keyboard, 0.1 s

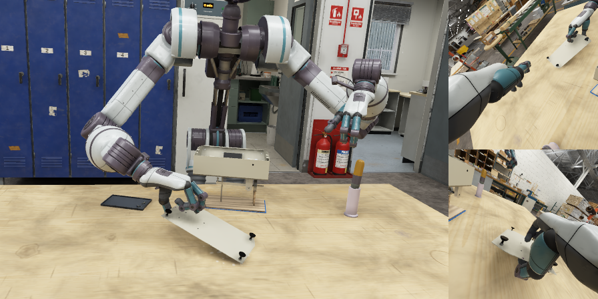R -73 463 1067, 39 92 -1, 87 -37 -32, 24, tips 24 27 133, 25 89 135, 9 54 93. L 406 258 1224, 0 100 0, 34 0 94, 0, tips 83 -118 99, 33 -101 130, 7 -105 137. Base. Camera 532, 2 24 97, 100 -6 0

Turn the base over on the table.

R> a2 f9 w1 x2 thumb 1 1 0
